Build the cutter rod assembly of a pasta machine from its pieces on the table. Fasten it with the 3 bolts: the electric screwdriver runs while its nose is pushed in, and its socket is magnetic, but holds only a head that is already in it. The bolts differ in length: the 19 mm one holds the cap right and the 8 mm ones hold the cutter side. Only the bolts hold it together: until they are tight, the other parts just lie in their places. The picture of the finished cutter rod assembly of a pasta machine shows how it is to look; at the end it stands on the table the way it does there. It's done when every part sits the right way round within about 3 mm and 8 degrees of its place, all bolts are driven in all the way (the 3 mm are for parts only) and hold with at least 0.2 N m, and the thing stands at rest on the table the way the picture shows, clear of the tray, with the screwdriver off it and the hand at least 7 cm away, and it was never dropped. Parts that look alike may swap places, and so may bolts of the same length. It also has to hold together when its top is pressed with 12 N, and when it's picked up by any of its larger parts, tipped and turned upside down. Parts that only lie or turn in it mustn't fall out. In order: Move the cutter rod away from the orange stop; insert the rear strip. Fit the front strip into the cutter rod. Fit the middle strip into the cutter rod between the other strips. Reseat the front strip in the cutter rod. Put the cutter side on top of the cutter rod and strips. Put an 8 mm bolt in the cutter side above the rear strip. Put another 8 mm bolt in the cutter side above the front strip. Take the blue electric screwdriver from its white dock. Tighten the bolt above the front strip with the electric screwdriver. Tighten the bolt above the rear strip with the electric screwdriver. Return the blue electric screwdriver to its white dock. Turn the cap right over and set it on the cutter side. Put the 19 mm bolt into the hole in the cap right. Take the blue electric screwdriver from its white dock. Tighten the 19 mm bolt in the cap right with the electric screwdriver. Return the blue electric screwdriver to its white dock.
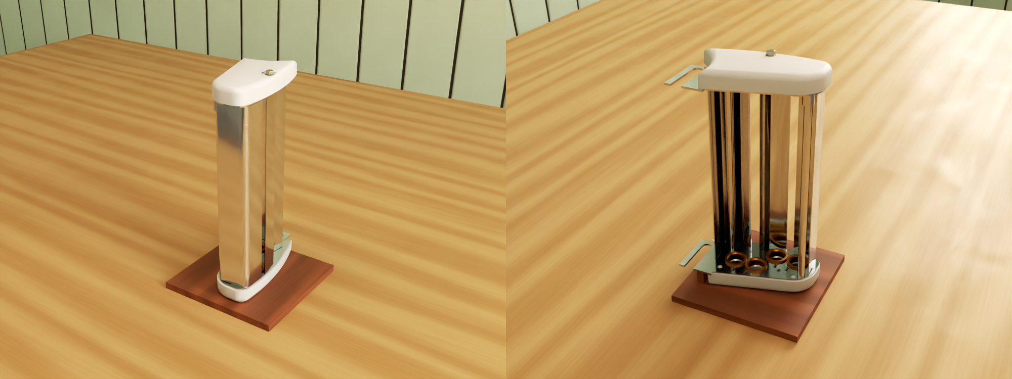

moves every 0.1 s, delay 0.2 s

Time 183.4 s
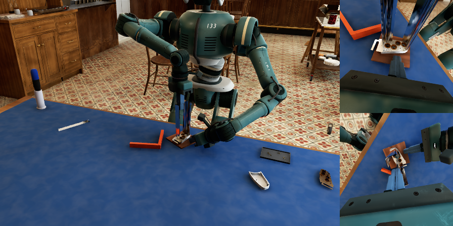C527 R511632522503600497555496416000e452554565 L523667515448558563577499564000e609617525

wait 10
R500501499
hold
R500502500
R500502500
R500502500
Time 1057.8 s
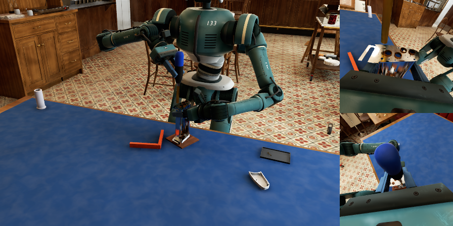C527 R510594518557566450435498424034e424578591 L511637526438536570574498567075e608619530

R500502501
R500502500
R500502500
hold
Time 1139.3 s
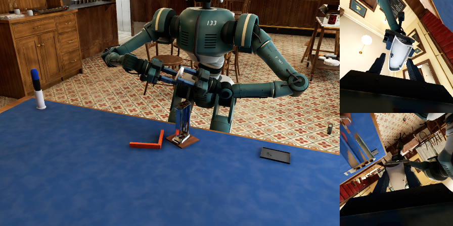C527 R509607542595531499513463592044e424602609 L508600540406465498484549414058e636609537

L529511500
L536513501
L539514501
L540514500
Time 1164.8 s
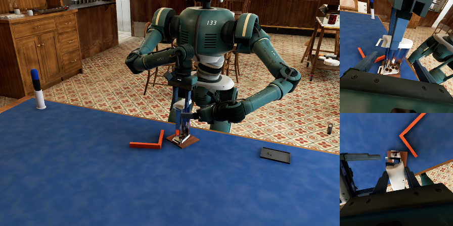C527 R514626516498600498416499554046e461596566 L523631513438536570574499567098e617597518

R500495499 L536499481492500496460
R500490500e496490497 L544505486489501495460
R500487500 L549510490487501494460
R500485500500501498500e494486497 L549513493487502493500
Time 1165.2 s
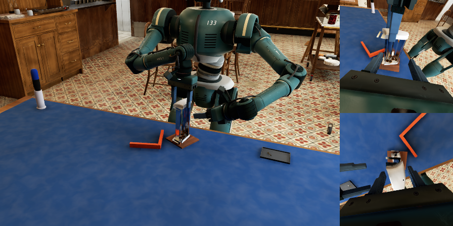C527 R514624516498600498416499554059e461595566 L537631506440547565574503567062e625592519

R502483500499505493500e487484500 L550514494486503492500
R502482500499510487540e479485505 L549513495486504491500
R500485505499514482500e471492512 L549513494485504490500
R498489509499517479500 L550513494485505490500
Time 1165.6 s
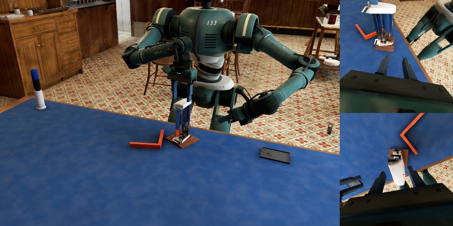C527 R514617516508600497421508560063e456588566 L558637503449566555577507563031e638585525

R497496512499519478500 L550512495486506490500
R496502513500520478500e474528532 L550513495487506489500
R496506512501520478500 L550515495488506489500
R496506511502520478500 L547517494489506490500
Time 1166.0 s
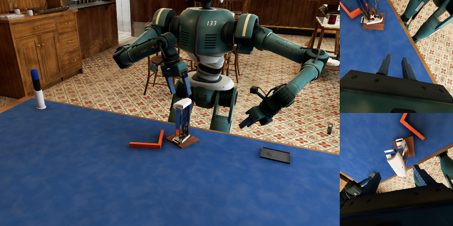C527 R513614521537592490446531579099e443595576 L580643501464583542583508555031e648580532

R496506510503521479500e490534538 L543524494490507490500
R496505509503521480500 L533530496492506491500
R496506509503521480500 L521534497493505493500
R495507509503522480500 L510533498495504495500
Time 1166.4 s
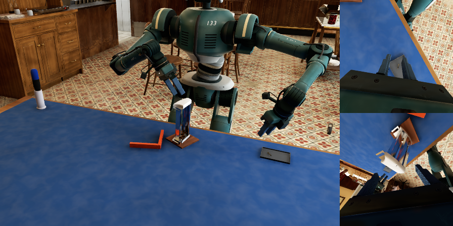C527 R510617525559577477484539591099e438609592 L598653499480593532589503546031e653577537

R494506508504522480500 L503527499497503496500
R493506509504521480500 L501520500497501497500
R493507509504521481500 L500511500
R493509510504521481500
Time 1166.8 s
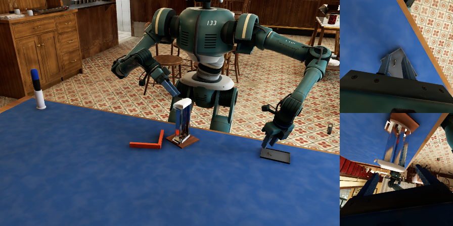C527 R507619529570559460526532591099e436619611 L601665498488595528591499542031e651580536

R492510510504521481500
R491511510504520482500
R494512508503518484500
R498513503502515486500
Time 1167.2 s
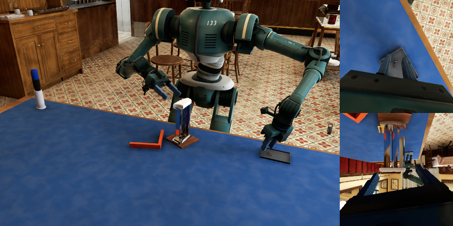C527 R503624533569543441559515579099e439625631 L601666498488596527590500543031e651581536

R504510496502512489500
R507507491502508492500
R505504493501504496500
hold
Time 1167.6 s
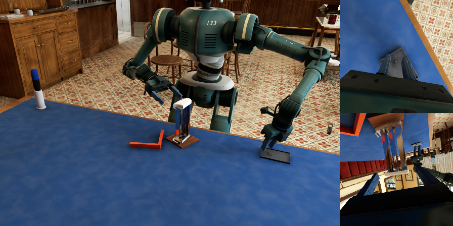C527 R504628532563533430574500567099e446630639 L601666498488596527590500543031e651581536

hold
R500500500500500500500
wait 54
L500501500500501500479
L500505500500501499500
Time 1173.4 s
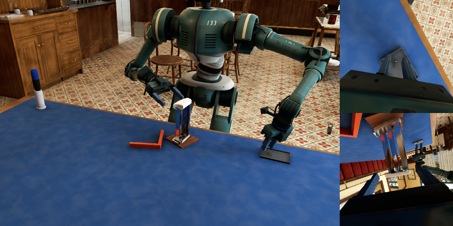C527 R504628532563533429575500566099e447631639 L601666498488596527590500543031e651581536

L500509500
L500510500
L500509500501500500500
hold
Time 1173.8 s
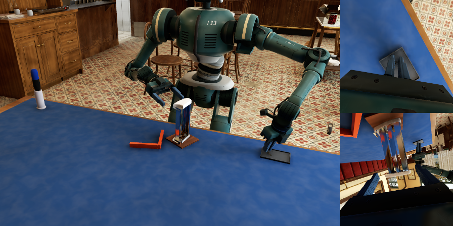C527 R504628532563533429575500566099e447631639 L601669498489596527591499542009e650582535

L500502500
hold
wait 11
L500501500500500500491
hold
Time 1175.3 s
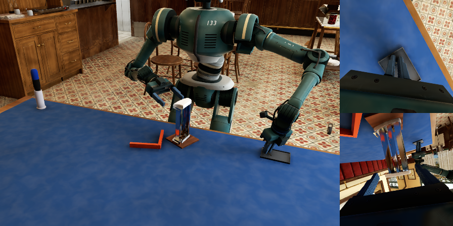C527 R504628532563533429575500566099e447631639 L601670498489595528591498542009e649583534

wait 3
L501502500
hold
hold
R501500500
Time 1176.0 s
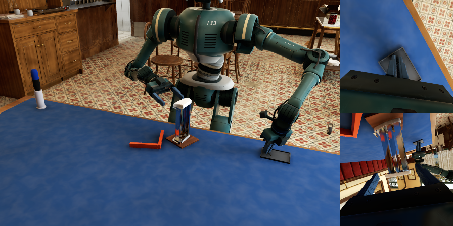C527 R504628532563532429575500566099e447631639 L601670498488595528591499542005e649583534

hold
hold
Le501506503
hold
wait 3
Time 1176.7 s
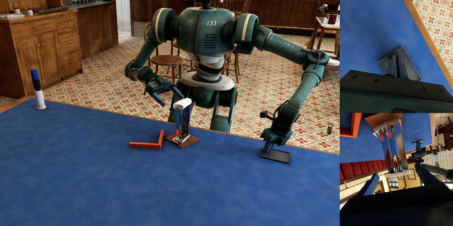C527 R504628532563533429575500566099e447631639 L601670498488595528591499542005e650584535

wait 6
L500495500
L500481500
L500465499501499502500
L499455501503498506500
L497451502506497509500
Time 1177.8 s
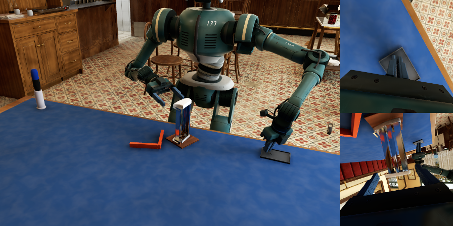C527 R504628532563533429575500566099e447631639 L601664498488595528591499542005e652581536

L494450503508496512500
L488451504510495514500
L479454507511495515500
L468461509512495516500
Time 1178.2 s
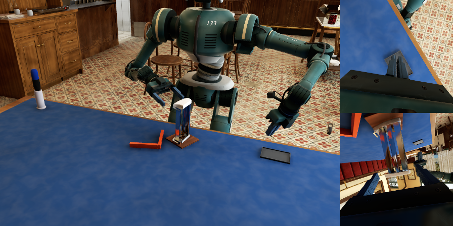C527 R504628532563533429575500566099e447631639 L599643499473590535588508547005e655575540

L459470511514494516500
L453478513516494517500
L450482514516493517500
L450483514517493517500
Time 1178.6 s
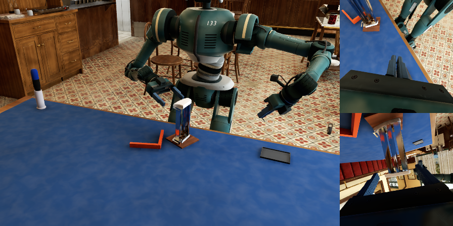C527 R504628532563533429575500566099e447631639 L584627503450573547580518557005e653577537

L451482513518493517500e488512490
L452483512519494516500
L451483512519494515500
L450484513519494514500
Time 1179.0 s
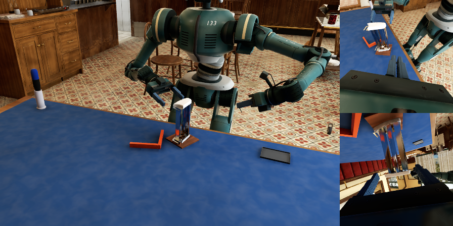C527 R504628532563533429575500566099e447631639 L563619509430545556569521569005e648582533

L452484513519495513500
R504502496 L453484512519496513500
R512506487 L453485512518496512500e479522492
R519509479500501499500 L454489513517496510500
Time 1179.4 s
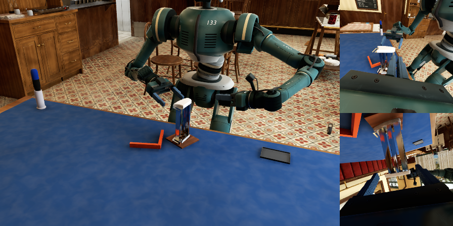C527 R504628532563533429575500566099e448631639 L542611514420513559560513579005e640592530

R521511476 L455494514515497508500
R520511477 L460502515512498507500
R520511477 L467511514508499505500
R519510480500499501500 L475515513505499502500
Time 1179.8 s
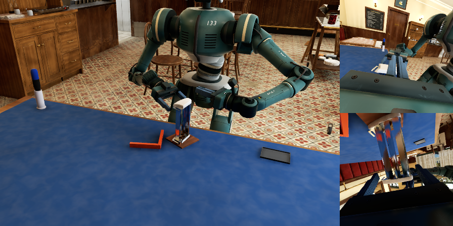C527 R512633523563532429575499566099e456636629 L522607519418487555556502583005e630603527

R515508484 L482515511
R509505490 L488511507
L495505503
L499502501
